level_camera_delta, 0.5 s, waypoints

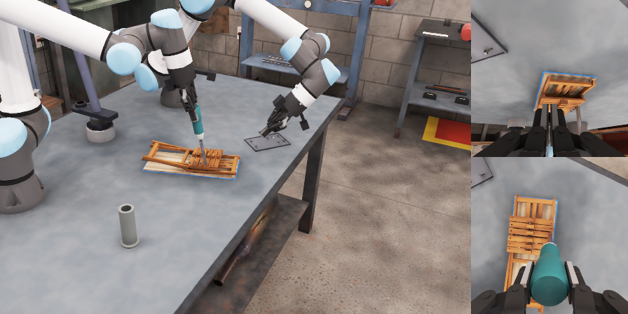R -108 544 1192, 25 97 2, -2 2 -100, 34. L 125 652 1290, -66 75 -6, 7 -1 -100, 2. Camera 772, 2 51 86, 100 -3 0

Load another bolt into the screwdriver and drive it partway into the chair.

R450516495503500467466 L498513498502499501498
